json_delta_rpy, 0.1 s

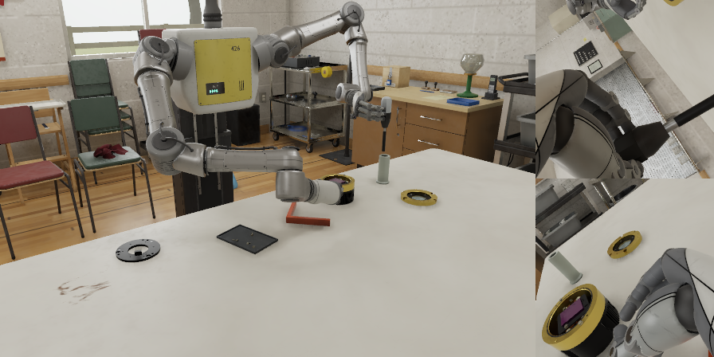R 545 101 80, -72 54 -44, 63 77 -10, 0, tips 18 40 123, 19 62 124, 7 47 80, -11 43 71. L 454 446 256, 94 32 -11, -32 95 3, 27, tips 15 -29 134, 25 -72 135, 7 -72 134, -11 -72 131. Base. Camera 1480 -739 583, -78 52 -35, 56 83 -2

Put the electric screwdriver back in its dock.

{"left": {"position": {"x": 0.0, "y": 1.5, "z": -2.1}, "grip": 0.12}}
